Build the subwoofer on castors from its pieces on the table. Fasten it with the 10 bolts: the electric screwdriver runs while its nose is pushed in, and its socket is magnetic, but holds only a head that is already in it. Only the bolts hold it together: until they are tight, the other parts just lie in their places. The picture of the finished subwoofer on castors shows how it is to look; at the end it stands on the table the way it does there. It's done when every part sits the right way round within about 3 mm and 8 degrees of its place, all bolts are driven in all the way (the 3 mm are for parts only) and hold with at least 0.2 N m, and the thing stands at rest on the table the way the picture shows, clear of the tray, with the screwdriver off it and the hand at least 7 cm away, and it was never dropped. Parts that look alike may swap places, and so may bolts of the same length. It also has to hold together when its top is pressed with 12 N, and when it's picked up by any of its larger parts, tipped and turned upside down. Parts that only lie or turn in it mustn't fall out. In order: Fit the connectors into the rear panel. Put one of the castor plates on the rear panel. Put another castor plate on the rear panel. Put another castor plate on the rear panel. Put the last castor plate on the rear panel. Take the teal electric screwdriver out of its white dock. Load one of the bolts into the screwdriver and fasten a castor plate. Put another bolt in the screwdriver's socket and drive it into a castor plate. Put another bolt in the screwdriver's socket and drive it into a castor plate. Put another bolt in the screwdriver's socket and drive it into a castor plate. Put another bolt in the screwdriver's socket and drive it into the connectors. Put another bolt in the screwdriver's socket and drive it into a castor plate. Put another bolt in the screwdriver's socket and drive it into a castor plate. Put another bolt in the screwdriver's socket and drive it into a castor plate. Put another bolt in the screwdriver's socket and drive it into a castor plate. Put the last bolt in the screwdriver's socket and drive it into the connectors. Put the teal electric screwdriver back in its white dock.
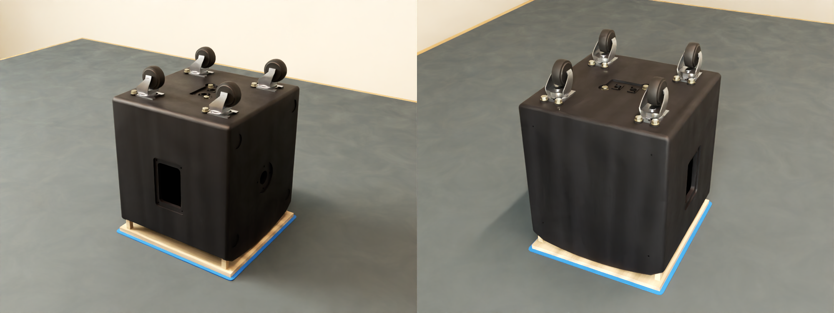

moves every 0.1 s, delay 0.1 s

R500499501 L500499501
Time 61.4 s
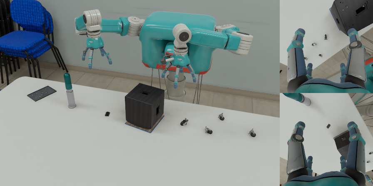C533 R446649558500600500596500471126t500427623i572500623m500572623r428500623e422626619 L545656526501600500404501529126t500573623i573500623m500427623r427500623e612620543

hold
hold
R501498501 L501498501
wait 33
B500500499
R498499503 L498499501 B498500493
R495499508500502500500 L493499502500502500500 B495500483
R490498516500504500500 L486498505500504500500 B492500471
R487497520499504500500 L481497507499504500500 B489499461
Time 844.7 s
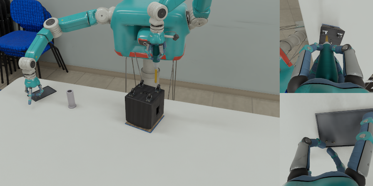C533 R343723592500600500600500498008t500489611i596500609m500511611r406500611e368641653 L519638545500600500545500411026t500520622i520500622m500480622r479500622e575557581

Li458503462m502540466r540503467
Li458503462m502540466r540503467
Li458503462m502540466r540503467
Li458503461m502540466r540503467
Li458503461m502540466r540503467
Li458503462m502540466r540503467
Li458503462m502540466r540503467
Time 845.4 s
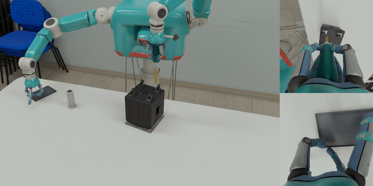C533 R343723592500600500600500498008t500489611i596500609m500511611r406500611e368641653 L519638545500600500545500411026t500520622i520500622m500480622r479500622e575557581

Li458503462m502540466r540503467
Li458503461m502540466r540503467
Li458503461m502540466r540503467
Li458503462m502540466r540503467
Li458503462m502540466r540503467
L500499501i458503462m502540466r540503467
L500503502i458503461m502540466r540503467
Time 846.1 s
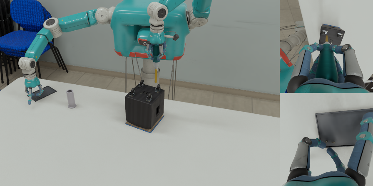C533 R343723592500600500600500498008t500489611i596500609m500511611r406500611e368641653 L519638545500600500545500411026t500520622i520500622m500480622r479500622e575557581

L500508502i458503461m502540466r540503467
L499511501i458503462m502540466r540503467
L499513501i458503462m502540466r540503467
L500514501i458503462m502540466r540503467
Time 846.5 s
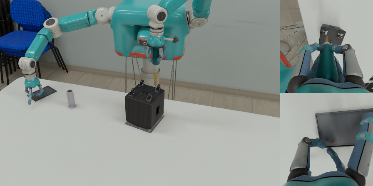C533 R343723592500600500600500498008t500489611i596500609m500511611r406500611e368641653 L519643545500600500545500411026t500520622i520500622m500480622r479500622e574559580

L500512501i458503461m502540466r540503467
L499508501i458503461m502540466r540503467
Li458503462m502540466r540503467
L500499501i458503462m502540466r540503467
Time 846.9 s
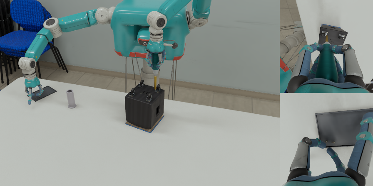C533 R343723592500600500600500498008t500489611i596500609m500511611r406500611e368641653 L518649545500600500545500411026t500520622i520500622m500480622r479500622e573560578

Li458503462m502540466r540503467
Li458503461m502540466r540503467
Li458503462m502540466r540503467
Li458503462m502540466r540503467
Li458503462m502540466r540503467
Li458503462m502540466r540503467
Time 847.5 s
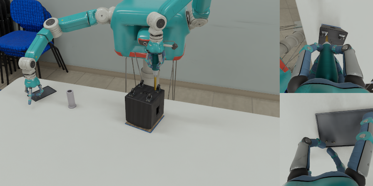C533 R343723592500600500600500498008t500489611i596500609m500511611r406500611e368641653 L519649545500600500545500411026t500520622i520500622m500480622r479500622e573560578

Li458503461m502540466r540503467
Li458503461m502540466r540503467
Li458503462m502540466r540503467
Li458503462m502540466r540503467
Li458503462m502540466r540503467
Li458503462m502540466r540503467
Li458503462m502540466r540503467
Li458503461m502540466r540503467
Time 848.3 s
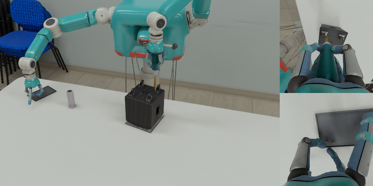C533 R343723592500600500600500498008t500489611i596500609m500511611r406500611e368641653 L518649545500600500545500411026t500520622i520500622m500480622r479500622e573560578

Li458503461m502540466r540503467
Li458503462m502540466r540503467
Li458503462m502540466r540503467
Li458503462m502540466r540503467
L501498501i458503462m502540466r540503467
L501500501i458503462m502540466r540503467
L501502501i458503461m502540466r540503467
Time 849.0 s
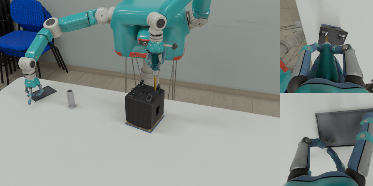C533 R343723592500600500600500498008t500489611i596500609m500511611r406500611e368641653 L519649545500600500545500411026t500520622i520500622m500480622r479500622e573560578

L500503501i458503461m502540466r540503467
L500503502i458503462m502540466r540503467
L500502502t500470479i458503462m502540466r540503467
L501498501i458503462m502540466r540503467
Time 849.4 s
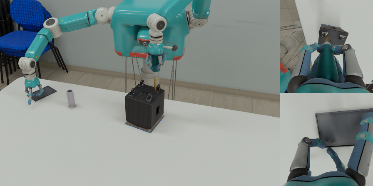C533 R343723592500600500600500498008t500489611i596500609m500511611r406500611e368641653 L519651545500600500545500411026t500520622i520500622m500480622r479500622e572561577

L501497500i458503462m502540466r540503467
Li458503462m502540466r540503467
Li458503462m502540466r540503467
Li458503462m502540466r540503467
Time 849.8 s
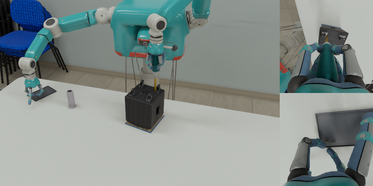C533 R343723592500600500600500498008t500489611i596500609m500511611r406500611e368641653 L519651545500600500545500411026t500520622i520500622m500480622r479500622e572561577

Li458503462m502540466r540503467
Li458503462m502540466r540503467
Li458503462m502540466r540503467
Li458503462m502540466r540503467
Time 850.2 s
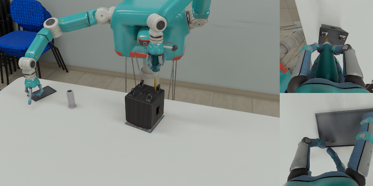C533 R343723592500600500600500498008t500489611i596500609m500511611r406500611e368641653 L519651545500600500545500411026t500520622i520500622m500480622r479500622e572561577

Li458503462m502540466r540503467
Li458503462m502540466r540503467
Li458503462m502540466r540503467
Li458503462m502540466r540503467
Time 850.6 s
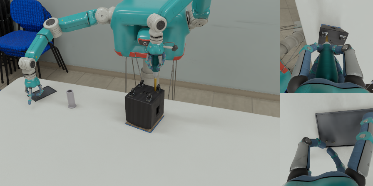C533 R343723592500600500600500498008t500489611i596500609m500511611r406500611e368641653 L519651545500600500545500411026t500520622i520500622m500480622r479500622e572561577

Li458503462m502540466r540503467
Li458503462m502540466r540503467
Li458503462m502540466r540503467
Li458503462m502540466r540503467
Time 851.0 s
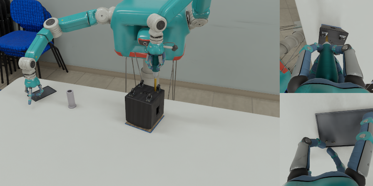C533 R343723592500600500600500498008t500489611i596500609m500511611r406500611e368641653 L519651545500600500545500411026t500520622i520500622m500480622r479500622e572561577

Li458503462m502540466r540503467
Li458503462m502540466r540503467
Li458503462m502540466r540503467
L500498501i458503462m502540466r540503467
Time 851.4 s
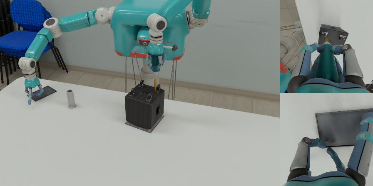C533 R343723592500600500600500498008t500489611i596500609m500511611r406500611e368641653 L519651545500600500545500411026t500520622i520500622m500480622r479500622e572561577

L500500501i458503462m502540466r540503467
L501501501i458503462m502540466r540503467
L501503501i458503462m502540466r540503467
Li458503462m502540466r540503467
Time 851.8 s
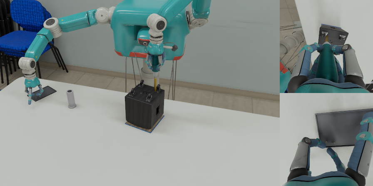C533 R343723592500600500600500498008t500489611i596500609m500511611r406500611e368641653 L519651545500600500545500411026t500520622i520500622m500480622r479500622e572561577

Li458503462m502540466r540503467
Li458503462m502540466r540503467
Li458503462m502540466r540503467
Li458503462m502540466r540503467
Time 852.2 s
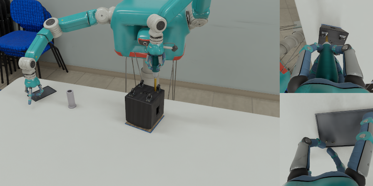C533 R343723592500600500600500498008t500489611i596500609m500511611r406500611e368641653 L519651545500600500545500411026t500520622i520500622m500480622r479500622e572561577

Li458503462m502540466r540503467
L501502501i458503462m502540466r540503467
L501503501i458503462m502540466r540503467
Li458503462m502540466r540503467
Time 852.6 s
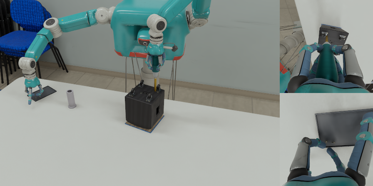C533 R343723592500600500600500498008t500489611i596500609m500511611r406500611e368641653 L519652545500600500545500411026t500520622i520500622m500480622r479500622e572561577

Li458503462m502540466r540503467
L501503500i458503462m502540466r540503467
Li458503462m502540466r540503467
Li458503462m502540466r540503467
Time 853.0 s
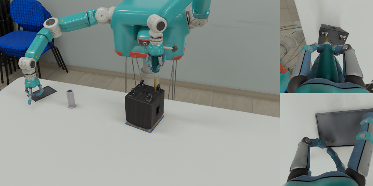C533 R343723592500600500600500498008t500489611i596500609m500511611r406500611e368641653 L519652545500600500545500411026t500520622i520500622m500480622r479500622e572561577

L501502501i458503462m502540466r540503467
L501503501i458503462m502540466r540503467
Li458503462m502540466r540503467
Li458503462m502540466r540503467
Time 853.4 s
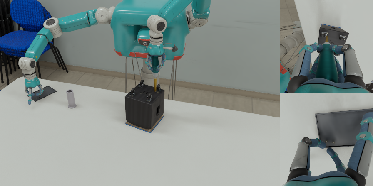C533 R343723592500600500600500498008t500489611i596500609m500511611r406500611e368641653 L519652545500600500545500411026t500520622i520500622m500480622r479500622e572561577

Li458503462m502540466r540503467
L501503501i458503462m502540466r540503467
Li458503462m502540466r540503467
Li458503462m502540466r540503467
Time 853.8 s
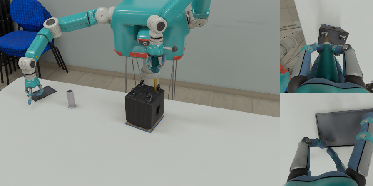C533 R343723592500600500600500498008t500489611i596500609m500511611r406500611e368641653 L519652545500600500545500411026t500520622i520500622m500480622r479500622e572561577

R500499500500499500500t500497500m500504500 Li458503463m502540467r540503467
R500499501500495500500t500490500m500510500 L501503500i458503463m502540467r540503467
R500499501500489500500 Li458503462m502540466r540503467
R500499502500478500500 Li458503462m502540466r540503467
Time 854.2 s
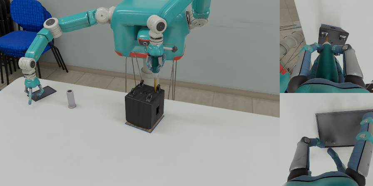C533 R343724592500600500600500507023t500481611i596500609m500518611r406500611e368641653 L519652545500600500545500411026t500520622i520500622m500480622r479500622e572561577

R500499502500469500500 L501503501i458503462m502540466r540503467
R500499503500464500500 Li458503463m502540467r540503467
R500500503500461500500 Li458503463m502540467r540503467
R500500503500460500500 Lt500471480i458503463m502540467r540503467
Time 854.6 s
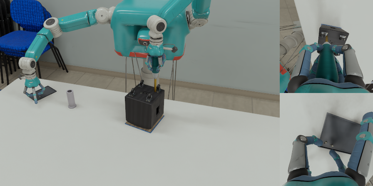C533 R343724593500600500587500549028t500479611i596500609m500520611r406500611e368640654 L519653545500600500545500411026t500520622i520500622m500480622r479500622e572561577

R500499503500460500500 Li458503463m502540467r540503467
R499499502500460500500 L501503501500500500500t500470480i458503463m502540467r540503467
R499500502500460500500 Li458503463m502540467r540503467
R500500503500462500500 Li458503463m502540467r540503467
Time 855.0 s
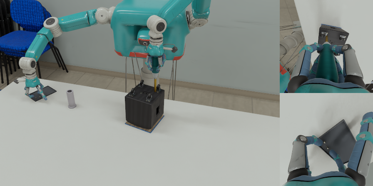C533 R343724594500600500544500590028t500479611i596500609m500521611r406500611e368640654 L518653545500600500545500411026t500520622i520500622m500480622r479500622e572561577

R500499503500465500500 Li458503463m502540467r540503467
R500499502500472500500 Li458503463m502540467r540503467
R500499501500481500500 Li458503463m502540467r540503467
R500499501500491500500 Li458503463m502540467r540503467
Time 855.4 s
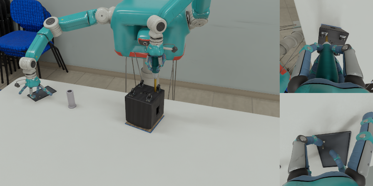C533 R343725595500600500499500600028t500479611i596500609m500521611r406500611e368640655 L518653545500600500545500411026t500520622i520500622m500480622r479500622e572561577

R500498500500497500500 Li458503463m502540467r540503467
R500498500 Li458503463m502540467r540503467
Li458503463m502540467r540503467
Li458503463m502540467r540503467
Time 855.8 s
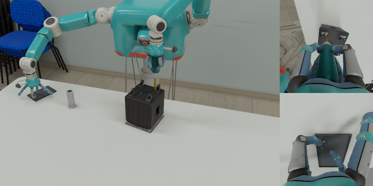C533 R343725595500600500493500600028t500479611i596500609m500521611r406500611e368640655 L518653545500600500545500411026t500520622i520500622m500480622r479500622e572561577

Li458503463m502540467r540503467
Li458503463m502540467r540503467
Li458503463m502540467r540503467
R500499500 Li458503463m502540467r540503467
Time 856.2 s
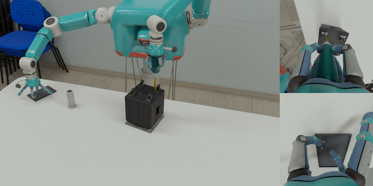C533 R343725595500600500494500600028t500479611i596500609m500521611r406500611e368640655 L518653545500600500545500411026t500520622i520500622m500480622r479500622e572561577

R500502500 Li458503463m502540467r540503467
R500504500 Li458503463m502540467r540503467
R500504500 Li458503463m502540467r540503467
R501504501 Li458503463m502540467r540503467
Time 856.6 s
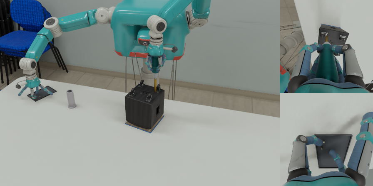C533 R343727595500600500494500600028t500479611i596500609m500521611r406500611e368641654 L518653545500600500545500411026t500520622i520500622m500480622r479500622e572561577

R501504501 Li458503463m502540467r540503467
R500502503 Li459503463m502540467r540503467
R499500505 Li458503463m502540467r540503467
R499498506 Li459503463m502540467r540503467
